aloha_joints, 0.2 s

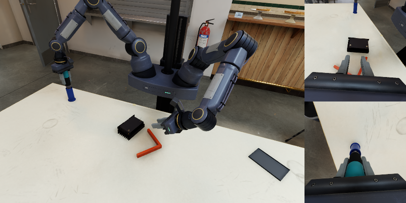R joints 37 27 -18 94 -4 45 -134, 332 -550 899, 1 2 -100, 99 -10 1, 33. L joints 16 55 12 78 22 69 56, 507 95 924, -24 -78 -58, -95 30 0, 30. Torso joints 541. Base. Camera 1037 223 1420, -78 -24 -57, -33 94 6
[0.275, 0.955, 0.203, 1.366, 0.385, 1.207, 0.982, 0.27, 0.641, 0.463, -0.321, 1.642, -0.069, 0.791, -2.340, 0.30, 0.541, 0.000, 0.000, 0.000]

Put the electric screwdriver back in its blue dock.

[0.275, 0.955, 0.203, 1.366, 0.385, 1.207, 0.981, 0.27, 0.641, 0.465, -0.323, 1.638, -0.071, 0.796, -2.339, 0.51, 0.541, 0.000, 0.000, 0.000]
